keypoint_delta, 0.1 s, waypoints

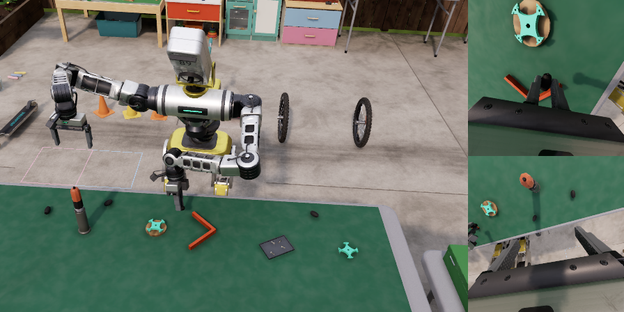R -537 955 1244, 0 100 0, -100 0 9, 110. L -156 1207 1195, 11 96 -26, 20 23 95, 20. Base. Camera 1286, 3 62 78, 100 -5 0

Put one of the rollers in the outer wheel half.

R500500500500500500500500500 L475499493498499499498502508 B500500500
